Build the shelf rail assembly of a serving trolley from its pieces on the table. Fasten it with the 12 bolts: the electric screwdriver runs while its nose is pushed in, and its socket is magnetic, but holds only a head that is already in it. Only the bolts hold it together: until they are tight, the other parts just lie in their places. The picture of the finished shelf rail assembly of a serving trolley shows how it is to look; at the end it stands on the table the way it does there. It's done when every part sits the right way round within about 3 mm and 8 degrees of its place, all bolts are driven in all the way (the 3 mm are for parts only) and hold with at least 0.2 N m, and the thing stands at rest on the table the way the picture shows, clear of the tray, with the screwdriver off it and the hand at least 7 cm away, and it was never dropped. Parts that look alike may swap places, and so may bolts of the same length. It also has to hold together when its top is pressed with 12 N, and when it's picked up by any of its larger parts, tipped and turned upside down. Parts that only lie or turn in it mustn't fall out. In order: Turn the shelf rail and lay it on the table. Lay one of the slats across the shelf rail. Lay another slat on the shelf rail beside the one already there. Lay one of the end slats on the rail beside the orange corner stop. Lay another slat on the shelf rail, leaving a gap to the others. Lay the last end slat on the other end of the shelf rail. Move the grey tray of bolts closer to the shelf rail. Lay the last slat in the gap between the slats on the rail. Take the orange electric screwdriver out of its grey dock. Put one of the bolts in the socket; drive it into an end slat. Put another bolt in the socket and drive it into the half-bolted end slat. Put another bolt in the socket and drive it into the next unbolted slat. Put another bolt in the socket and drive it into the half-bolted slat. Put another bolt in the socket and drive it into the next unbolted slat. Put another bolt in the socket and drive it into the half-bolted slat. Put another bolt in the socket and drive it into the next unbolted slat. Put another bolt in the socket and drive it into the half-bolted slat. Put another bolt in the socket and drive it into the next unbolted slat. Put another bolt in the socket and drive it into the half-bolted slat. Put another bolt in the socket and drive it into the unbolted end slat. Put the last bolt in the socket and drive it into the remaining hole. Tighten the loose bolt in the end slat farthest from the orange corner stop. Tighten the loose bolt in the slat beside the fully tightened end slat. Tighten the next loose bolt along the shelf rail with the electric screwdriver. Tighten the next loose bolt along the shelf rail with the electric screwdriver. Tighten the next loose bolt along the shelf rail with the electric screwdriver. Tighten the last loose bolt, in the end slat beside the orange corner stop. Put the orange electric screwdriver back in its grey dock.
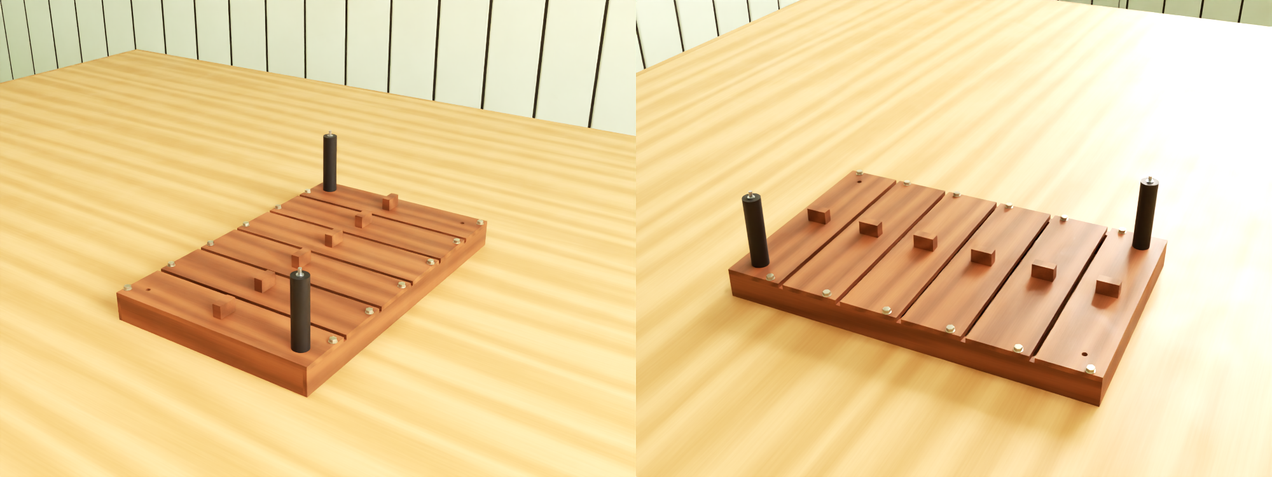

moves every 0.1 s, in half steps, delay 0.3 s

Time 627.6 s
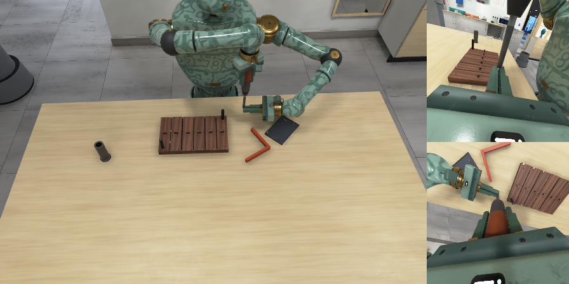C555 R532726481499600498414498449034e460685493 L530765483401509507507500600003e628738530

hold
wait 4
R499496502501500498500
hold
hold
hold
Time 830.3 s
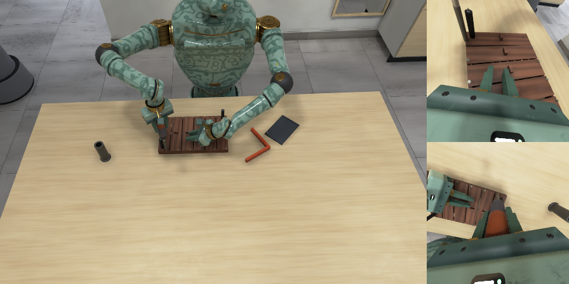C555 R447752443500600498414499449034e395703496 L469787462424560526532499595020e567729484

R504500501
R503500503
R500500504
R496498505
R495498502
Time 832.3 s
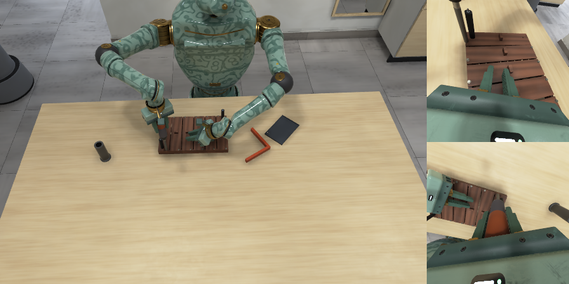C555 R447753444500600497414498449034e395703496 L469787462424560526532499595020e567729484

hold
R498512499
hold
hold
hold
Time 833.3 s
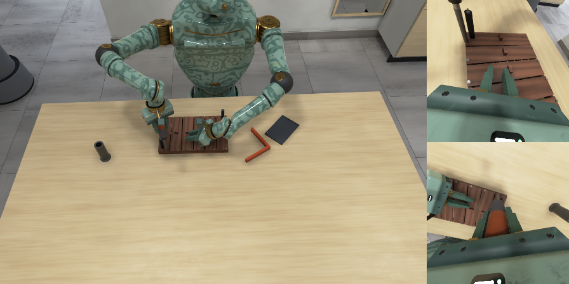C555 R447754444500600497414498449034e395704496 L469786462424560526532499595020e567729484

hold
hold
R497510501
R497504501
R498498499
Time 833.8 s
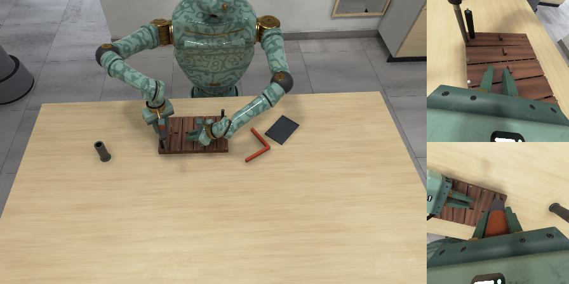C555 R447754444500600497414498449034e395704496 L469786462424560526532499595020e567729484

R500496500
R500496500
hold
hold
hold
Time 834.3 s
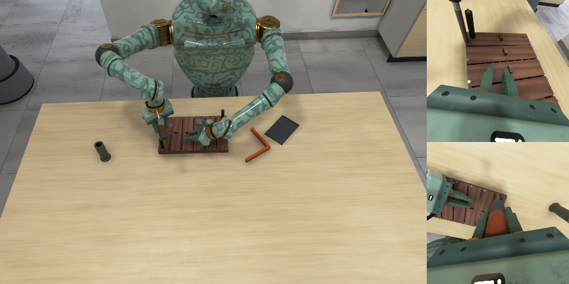C555 R447753443500600498414499449034e395703496 L469787462424560526532499595020e567729484

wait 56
L497500501
L497504501
L499508502
L499508502
L499508502
R499498502 L499506502
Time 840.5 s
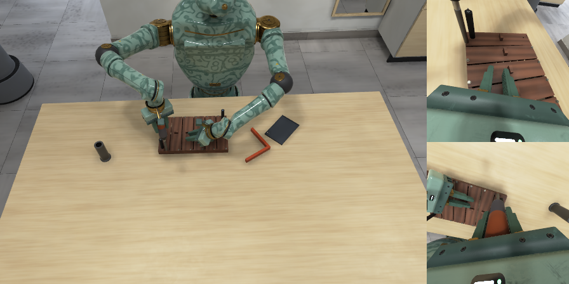C555 R447753443500600498414499449034e395703496 L469787462424560526532499595020e566730484

R499496502 L500504500
R501492503
R502488501 L500504500
R502480501 L500504500
R502474501
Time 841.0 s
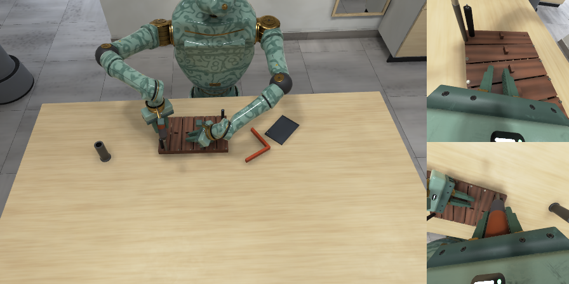C555 R447753444500600498414499449034e395703496 L469788462424560526532499595020e566731484

R510472506
R523470511 L499502502
R543468521 L504496501
R559466530e526490489 L506488500
R568466535 L517474496
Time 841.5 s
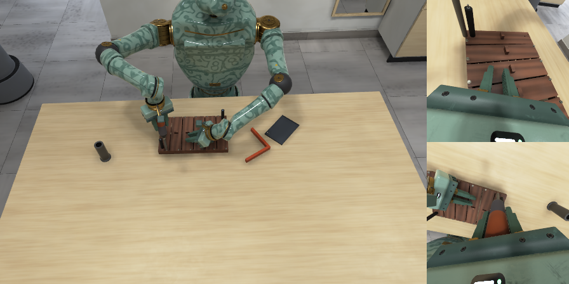C555 R448749444500600498414498449034e396701496 L469789462424559526532499595020e566731484

R571470539 L530464495499502497497
R573472539 L553468497495502491509
R573468538 L575472502491504486497
R573468539 L590484512488506480500e561438509
R572468541 L599498516486506475497
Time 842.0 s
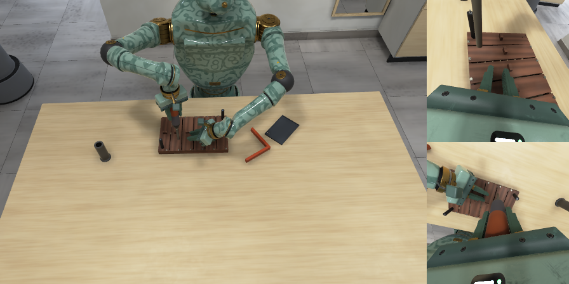C555 R463741451499600498414498449034e403697493 L472784461425560527533499595019e568727485

R573468538 L606504516485508473500
R576464536 L607498517484508470497
R578466542 L609500519485508468500e538432528
R579468544 L609504517485510468497
R577472543 L610504515486510469500
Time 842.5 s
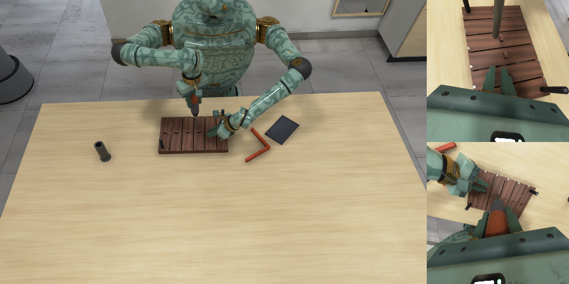C555 R482734460500600498414498449034e416693489 L496781462438576521537504593013e584712488

R576470543 L612500516487510467497e546468535
R573472544e565476509 L614504517487510467500e554490537
R573472539 L614510517487510467500e558504538
R566474535 L609516519487510467500e554512537
R558478532 L603524521489510468500e551522533
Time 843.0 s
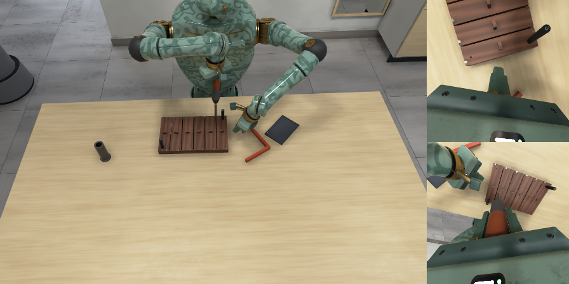C555 R503726471499600498414498449034e433688488 L525782466462592513545506589000e596698497

R541484521 L597530517490510470500e547526529
R526488510 L587532515491508473500e539528526
R512490507 L565522510494506478500
R503488508 L542506508494504487500e516510515
L523506507498502493500
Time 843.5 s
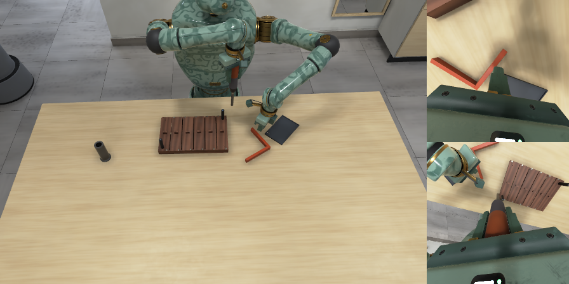C555 R520720480499600498414498449034e449683492 L553787471489599504554502584000e610702506

hold
hold
hold
hold
hold
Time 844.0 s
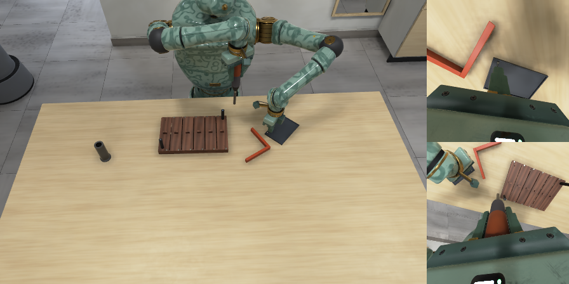C555 R521719480500600498414499449034e450682492 L563791472500600501557499582000e615706510

hold
hold
hold
hold
hold
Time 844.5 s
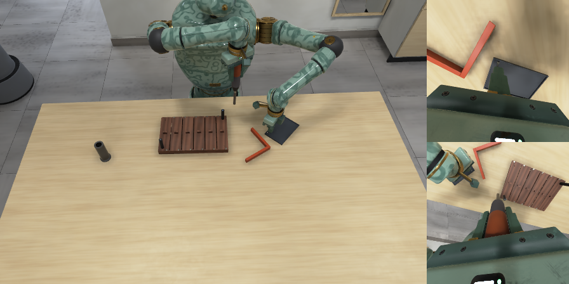C555 R521719480500600498414499449034e450682492 L563790472500600501557499582000e615706510

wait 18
L499500502
L497502503
L492506503
L485508505
L483510506
L487510506
L492508503
L497506501
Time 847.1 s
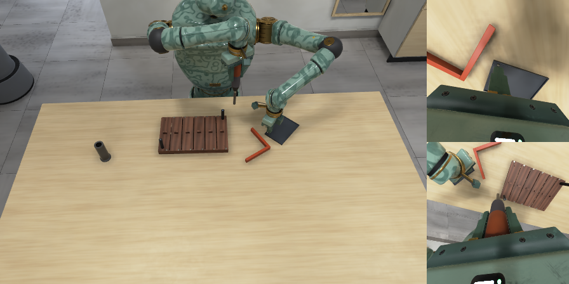C555 R521719480500600498414499449034e450682492 L562792472500600501557499582000e614706509

L502504501
L506504500
L508502501
L510500502
L512500503
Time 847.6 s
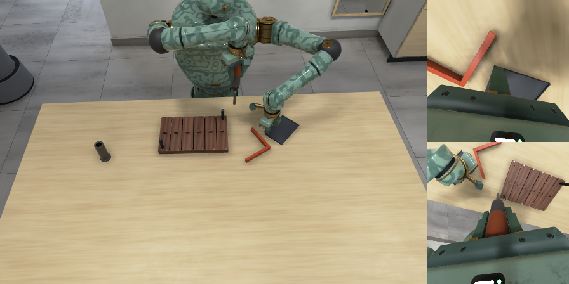C555 R521719480500600498414499449034e450682492 L560794473500600501557499582000e613708507

L512500503e510508508
L512500503
L512500503e510514508
L511502500
L508502501
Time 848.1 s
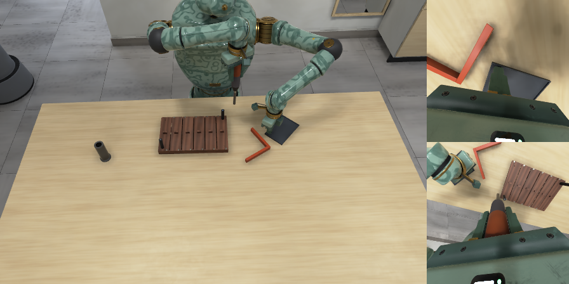C555 R521719480500600498414499449034e450682492 L563794473500600501557499582000e615708509

hold
hold
hold
hold
hold
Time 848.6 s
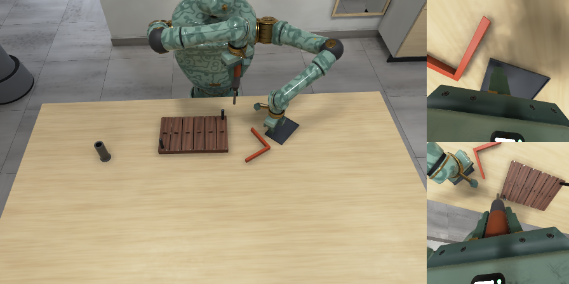C555 R521719480500600498414499449034e450682492 L565795473500600501557499582000e617710511

hold
hold
hold
hold
hold
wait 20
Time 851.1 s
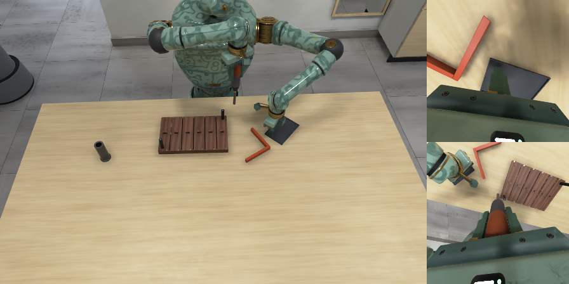C555 R521719480500600498414499449034e450682492 L565795473500600501557499582000e617710511

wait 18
L501500503
L499496502
L500492500
L503486499500498500509
L505484498500496500500
L505482493500494500500
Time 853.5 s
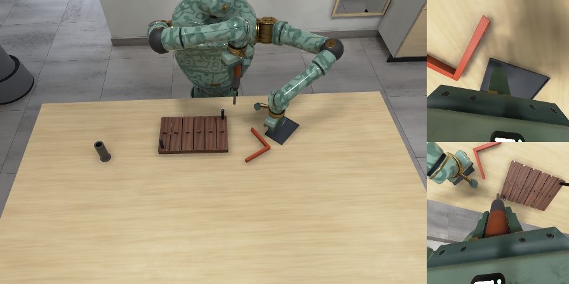C555 R521719480500600498414499449034e450682492 L565794473500600501557499582000e617710511

L503486493500494500500
L502492494499496497500
L501496496
L500498500500498500500
L499498502
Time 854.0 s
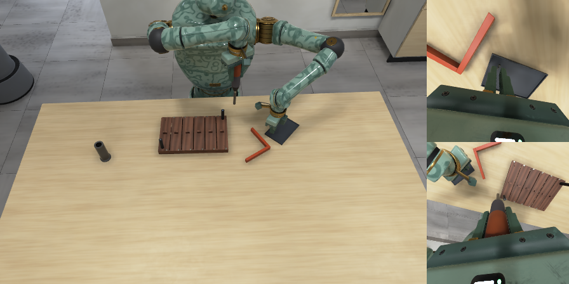C555 R521719480500600498414499449034e450682492 L566791472500600502554499584008e617708512

hold
hold
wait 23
L502502501500504500500
L504508501500510500500
L504514501500516500500
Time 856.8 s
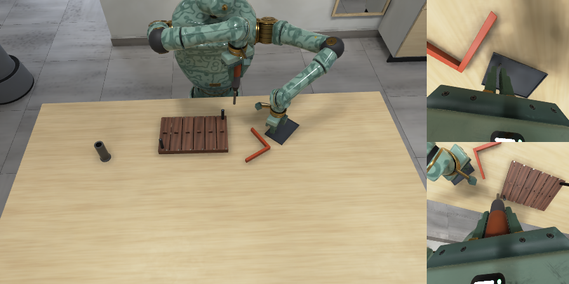C555 R521719480500600498414499449034e450682492 L566790471500600501552499585008e617708511

L504518501500520500500
L504518501500518500500
L503516503500510500500
L501512503500504500500
L500508500
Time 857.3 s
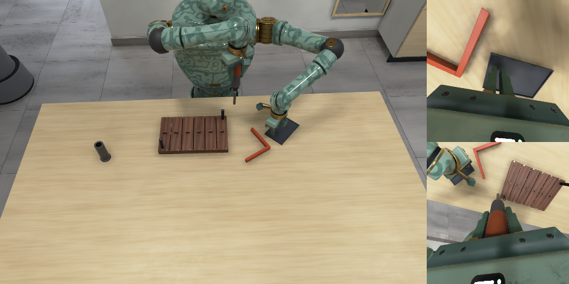C555 R521719480500600498414499449034e450682492 L567794471500600501563499578008e617709511

hold
hold
L500502500
L500502500498500499492
hold
L500502500500500500500
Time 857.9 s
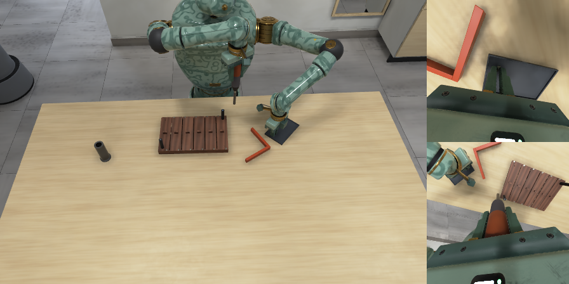C555 R521719480500600498414499449034e450682492 L567796471500600502565499576008e617711511

hold
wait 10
R502498501 L499500502
R509498499 L499496502
R517498500 L499490502499500502500
R533500504 L497480503500498506500
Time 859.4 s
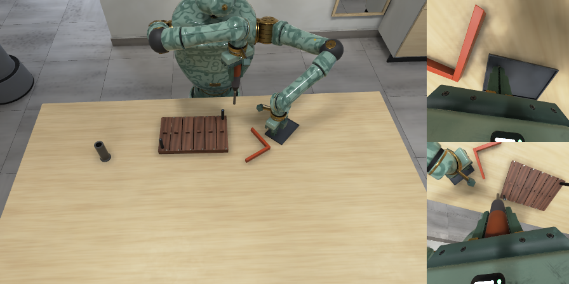C555 R521719480500600498414499449034e450682492 L567796471501600501565499576001e617711511

R543506506 L489474506502494516500
R542514504 L481472510503488529500
R532520502 L474472511505482541500
R516522502 L465474512510478551500
R505520504 L460476514511476558500
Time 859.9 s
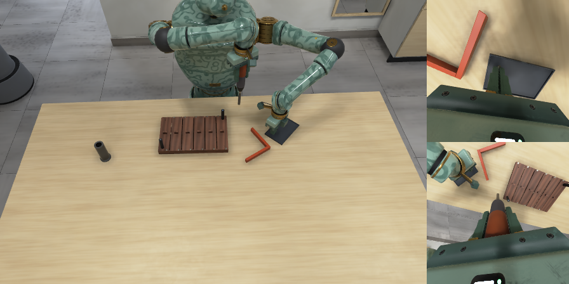C555 R527720480500600498414499449034e457683494 L566793472495600501564502577001e619710513

R499516504 L460478514513476559500
R499508502 L462476515516478558500
R499502502 L464474516520480559500
L466472516521480560500
L466470516523482561500
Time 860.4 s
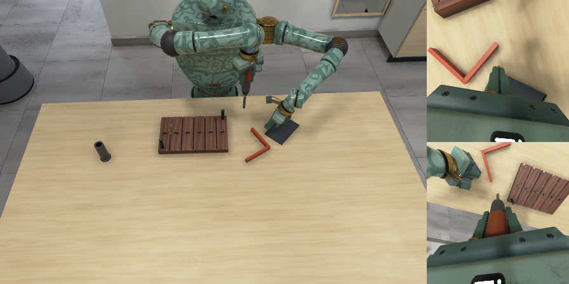C555 R532726481500600498414499449034e460686493 L557787475452587505542519589001e627719524

L466468516525484562500
L468468515526486560500e501528509
L471470514524490554500
L467470513522492547500
L461474511521494540500
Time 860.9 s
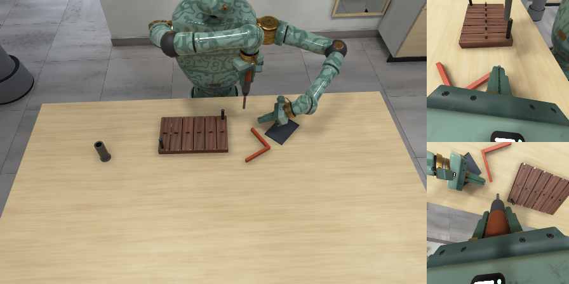C555 R532727481500600498414499449034e460687492 L547780479413549508517515597001e631728531

L456482508513498527500
L454488508507500516500
L458488507
L467492506
L477496504
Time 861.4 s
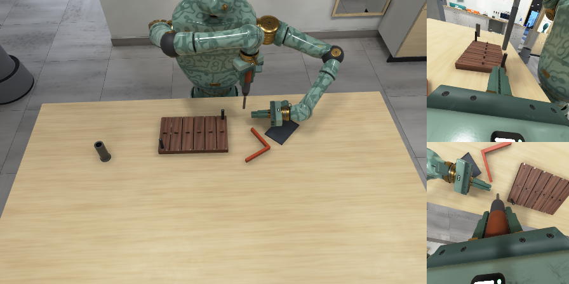C555 R532727481500600498414499449034e460687493 L538773482401511507507501600001e629735530

L484498502
hold
hold
hold
hold
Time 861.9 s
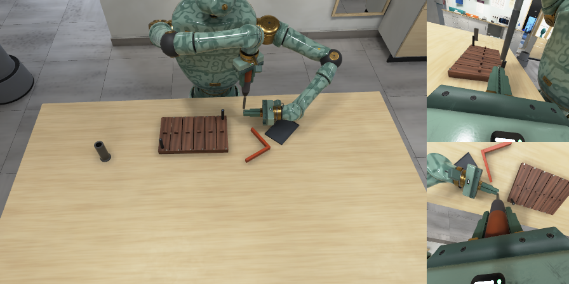C555 R532727481500600498414499449034e460687493 L530771483401508507507500600001e627737527

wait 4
L499498502500500500509
L499496504
L499492504
L500486504
L500484504
L500482504500500500509
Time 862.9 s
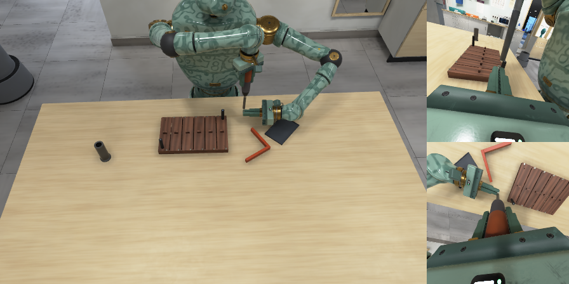C555 R532727481500600498414499449034e460687493 L530771483401509507507500600002e628737527

L499484502
L500486500
L500486500
L499486502
L499486502
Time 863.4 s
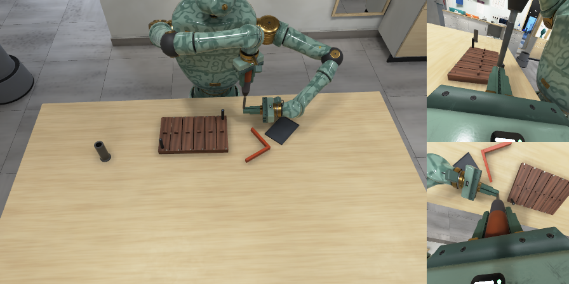C555 R532727481500600498414499449034e460687493 L530767484401509507507500600002e628735529

hold
hold
L499496502
L500502500
L500504500
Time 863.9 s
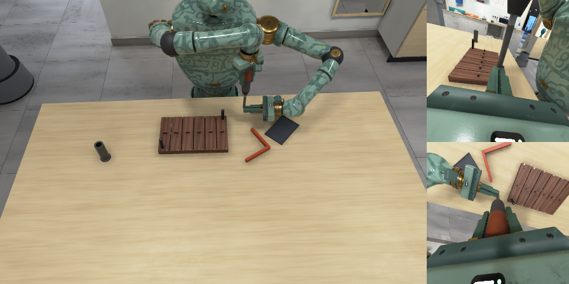C555 R532726481500600497414499449034e460686493 L530765483401510507507500600002e629734529

L499504502
L499504502
L499502502
L499500502
hold
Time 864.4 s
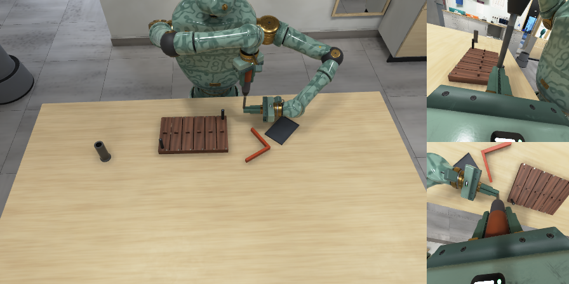C555 R532727481500600498414499449034e460686493 L530766483401509507507500600002e629735529

hold
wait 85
L499500502500500500518
hold
hold
hold
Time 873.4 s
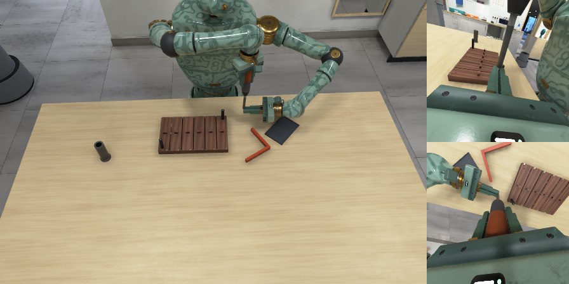C555 R532727481500600498414499449034e460687493 L530767484401509507507500600002e628735529

hold
R500494500
R497490501
R488486502
R477484504 L497498501
R459490505 L485500500499502497500
R441500509 L470500501498504495500e490494477
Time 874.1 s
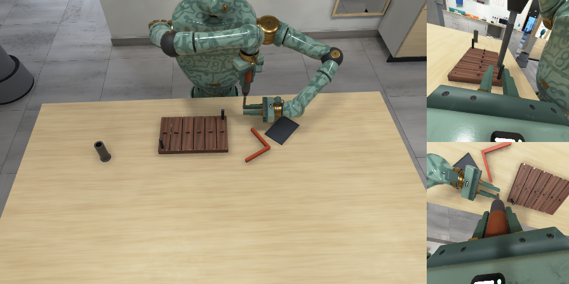C555 R532726480500600498414499449034e460686493 L530767484401508507507500600020e628735529

R419508509 L452502502495508490500
R403512511 L437502503495512485500
R396514513 L421502503494514483500
R397516511e402522492 L411502503493516480500
R399518512 L407502502494518478500
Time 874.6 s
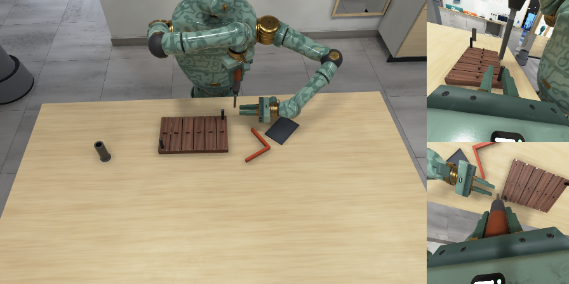C555 R519726482500600497414499449034e447686490 L524767484401512510511501599020e626734524

R400518514 L405504501494518478500
R402520515 L402504502492518477500e415460415
R406516515 L402500502491518479500
R404516514 L407502502493518480500
R400516514 L412506504493518480500
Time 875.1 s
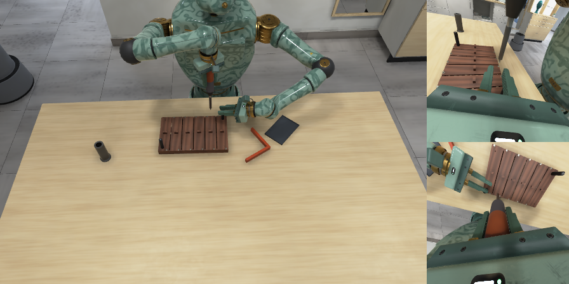C555 R492731485500600497414499449034e420692489 L501769484408530524526503596020e611729504

R401518512 L411520503493518480500e385468453
R404518509 L409532501495518481500
R401516510 L416542501494518483500
R396514513 L426548501495516485500
R405514512 L438546504496512488500
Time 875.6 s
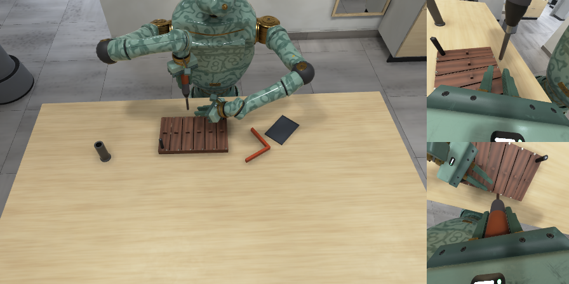C555 R467737488500600497414499449034e395698498 L477771485421548537544503590020e583720487

R424518509 L450540506497508492500
R448520505 L469534507
R469522503 L483526504498500499500
R486518503 L492516503
R497512503 L496510505
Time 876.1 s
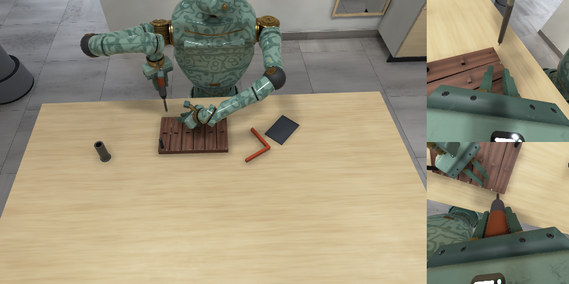C555 R442742490500600497414499449034e375704516 L458782485433559545556499583020e557723483

R499504502
hold
hold
R501498503
hold
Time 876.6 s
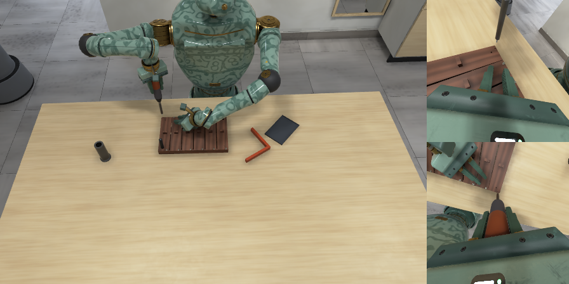C555 R438747491500600498414499449034e372708519 L456787486434560545556500583020e553726484

hold
hold
hold
hold
hold
hold
L499500502
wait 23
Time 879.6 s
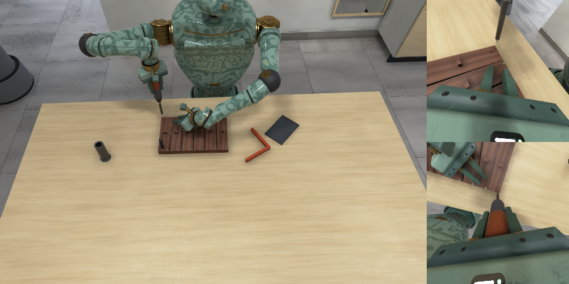C555 R438747491500600498414499449034e372708519 L456787486433560545556500583020e553726484

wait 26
R503500499
R504504495
R505508493
R503508497
R502506501
R501504503
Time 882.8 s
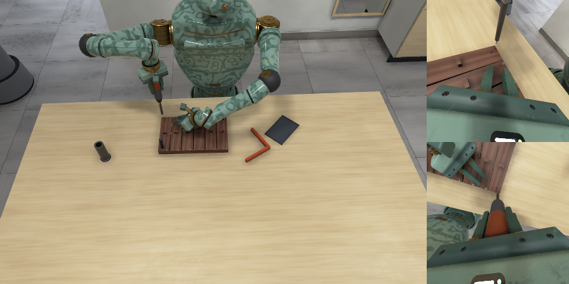C555 R438748490500600498414499449034e372708519 L456787486433560545556500583020e553726484

R501504503
R501504503
R501504503
R501504503
R501504503
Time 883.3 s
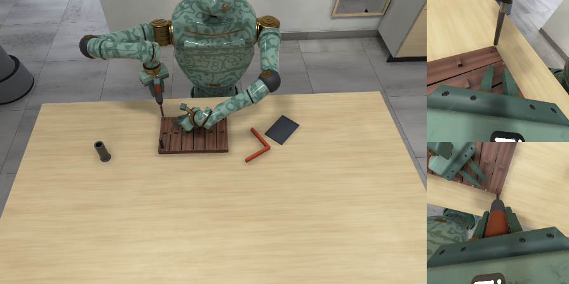C555 R439750490500600498414499449034e372709518 L456787486433560545556500583020e553726484

R502504501
hold
hold
hold
hold
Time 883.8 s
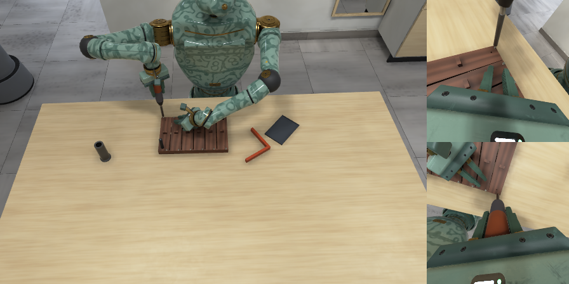C555 R439751490499600497414498449034e372709518 L456787486433560545556500583020e553726484

hold
R501496503
R500490504
R500490504
hold
R502496501
R502500501
R499502502
